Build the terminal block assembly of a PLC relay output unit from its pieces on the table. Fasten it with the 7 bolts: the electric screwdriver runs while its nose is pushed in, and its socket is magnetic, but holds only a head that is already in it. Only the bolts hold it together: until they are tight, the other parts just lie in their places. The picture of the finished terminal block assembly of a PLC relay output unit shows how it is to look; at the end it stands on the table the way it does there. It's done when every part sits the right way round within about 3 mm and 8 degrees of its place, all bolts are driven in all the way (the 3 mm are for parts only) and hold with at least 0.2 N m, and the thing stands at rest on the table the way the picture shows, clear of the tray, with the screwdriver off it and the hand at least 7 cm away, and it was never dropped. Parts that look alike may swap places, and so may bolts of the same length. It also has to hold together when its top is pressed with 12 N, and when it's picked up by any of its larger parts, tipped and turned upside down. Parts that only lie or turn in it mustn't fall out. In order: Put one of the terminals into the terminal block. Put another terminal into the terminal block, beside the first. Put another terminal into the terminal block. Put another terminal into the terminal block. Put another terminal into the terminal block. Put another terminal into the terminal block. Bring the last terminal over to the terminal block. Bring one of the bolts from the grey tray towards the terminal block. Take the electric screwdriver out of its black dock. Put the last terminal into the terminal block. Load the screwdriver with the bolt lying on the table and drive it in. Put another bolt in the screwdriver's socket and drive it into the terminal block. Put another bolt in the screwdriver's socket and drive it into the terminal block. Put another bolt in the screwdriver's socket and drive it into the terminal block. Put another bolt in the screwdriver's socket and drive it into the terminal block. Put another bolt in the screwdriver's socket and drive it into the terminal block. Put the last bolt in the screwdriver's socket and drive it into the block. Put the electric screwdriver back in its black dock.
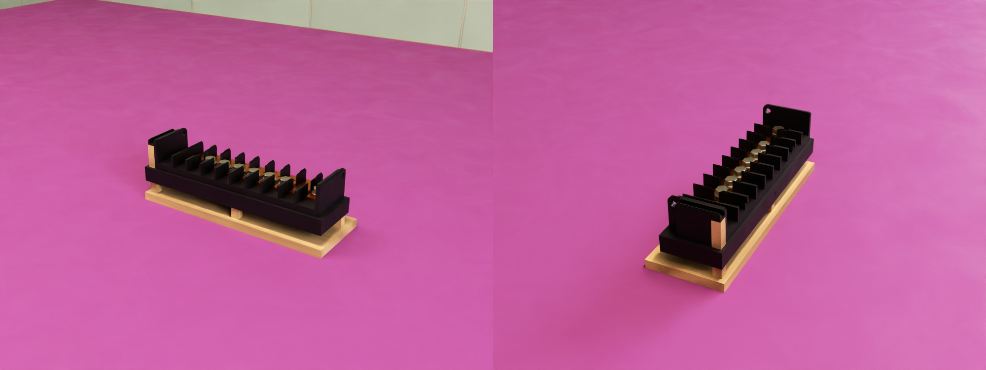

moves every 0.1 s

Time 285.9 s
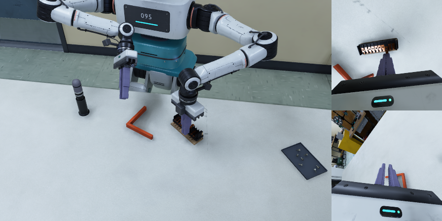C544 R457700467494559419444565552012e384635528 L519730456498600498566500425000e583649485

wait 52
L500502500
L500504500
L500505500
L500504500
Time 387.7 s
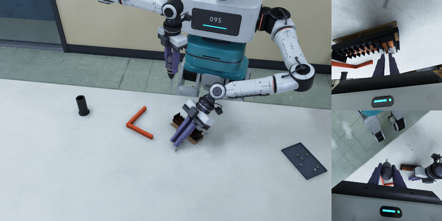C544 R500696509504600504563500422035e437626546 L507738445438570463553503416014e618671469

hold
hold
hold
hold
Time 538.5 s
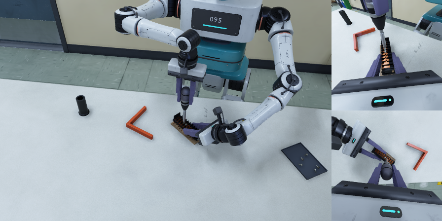C544 R516704470499600495404500529035e458642518 L520731467448559561575498566038e610683472

R501495500 L500502500499500499526
hold
hold
hold
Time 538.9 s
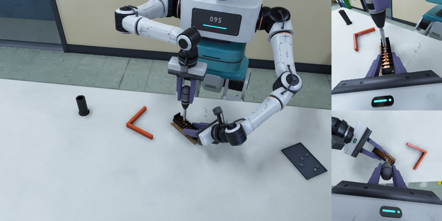C544 R517703470499600495404500529035e458642518 L520732467448560561575498566050e609683472

L500500500
hold
hold
R500496500 L502496498
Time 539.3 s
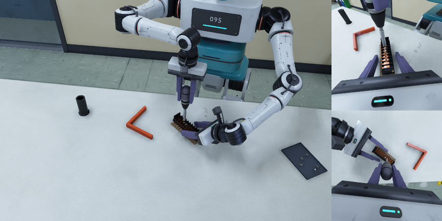C544 R517703470499600495404500529035e458642518 L520732467448560561575498566064e610683472

R500492499 L504491496
R498486494500503500500 L507484493
R495481487500506500500 L509478489
R493476478500510500500 L515474485501498498500
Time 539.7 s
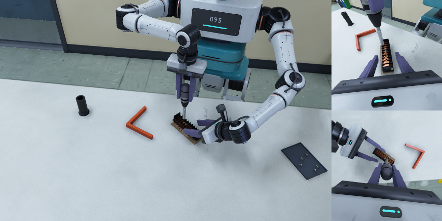C544 R516697467499600496406500533035e460639518 L523725464448560561575498566064e611680471

R491474471500513500500 L522474483503496494460
R489475467499515500500 L529477482505492489460
R488479467499515501500 L536483482507487483460
R490484472499512501500 L544492484509482477500
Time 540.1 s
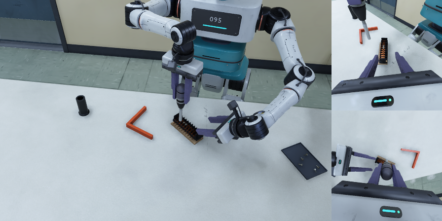C544 R511687453498600497415500553035e471634514 L534715456451564559564481574052e618673470

R494489480499509501500 L550499485510479473460
R496494489 L551501486510477472479
R498498496499501500500 L550500487510475473500
L550499487509473473500e527482505
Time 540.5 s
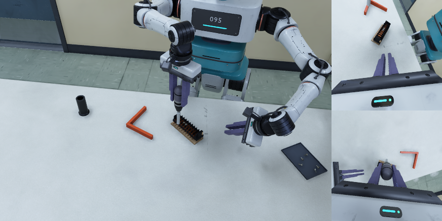C544 R509684447497600496420500560035e477633513 L555715448459574553520450585010e631666471

L551499487508473473500
L551498486507472474500
L551498483507471475500
L552498484506471476500
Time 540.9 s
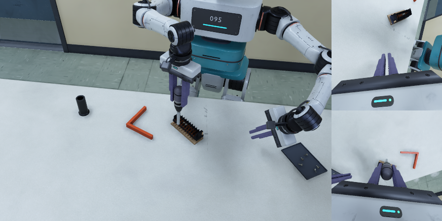C544 R509684447497600496420500560035e476633513 L577716440469583547462444574010e641659474

L552500486505470476500
L553500486504469477500
L555500484502468478500
L555500484501468478500
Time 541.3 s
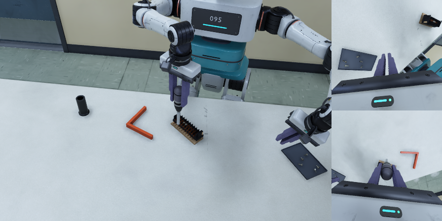C544 R509684447497600496420500560035e476633513 L601717431478589539417462540010e649655477

L552499483501468479500
L550499482500468481500
L549501482499468482500e504491503
L542507485499472485500
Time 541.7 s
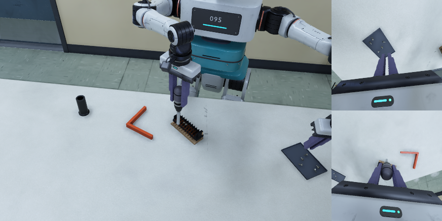C544 R509684447497600496420500560035e476633513 L626718422488594531401490493010e653652479

L532513489498478488500
L520519493498486492500
L511521496499493496500
L504518498
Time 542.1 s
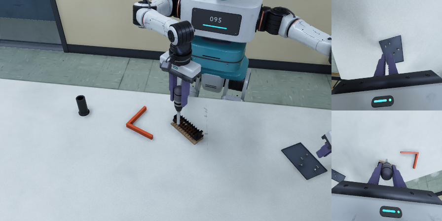C544 R509684447497600496420500560035e476633513 L637724419492596527405501470010e653653480

L500512499
L499506499499500500500
L499503499
hold
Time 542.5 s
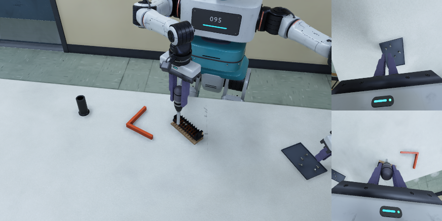C544 R509684447497600496420500560035e476633513 L637729418493596527405502468010e653655479

hold
hold
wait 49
L500501500
L500502499
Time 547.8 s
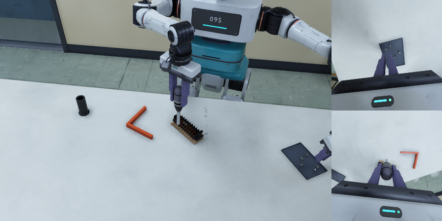C544 R509684447497600496420500560035e476633513 L637729418493596527405501469010e653655479

L500505499500501500500
L500510500
L500513501
L500513501500501500500
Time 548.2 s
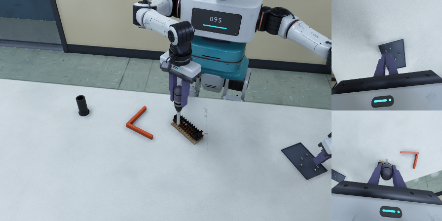C544 R509684447497600496420500560035e476633513 L637734418493596527405502470010e652657479

L500512501
L499510502
L499508502
L500506502
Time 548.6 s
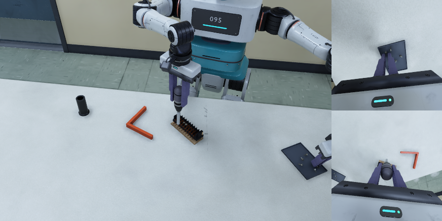C544 R509684447497600496420500560035e476633513 L637738419493596527405502470010e652659479

L500504501
L500503501
L499502501
hold
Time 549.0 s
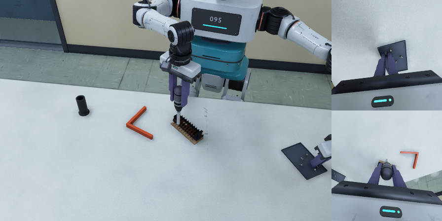C544 R509684447497600496420500560035e476633513 L636739419493596527405502470009e653659479

hold
L500501500500500500491
hold
hold
hold
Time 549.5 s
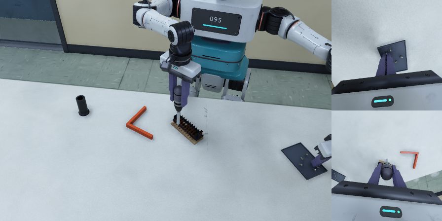C544 R509684447497600496420500560035e476633513 L636739419493596527405501470003e653659479

hold
hold
hold
hold
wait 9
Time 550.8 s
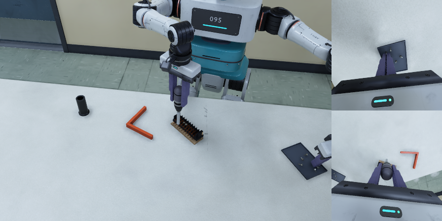C544 R509684447497600496420500560035e476633513 L636739419493596527405501470003e653659479

hold
hold
hold
hold
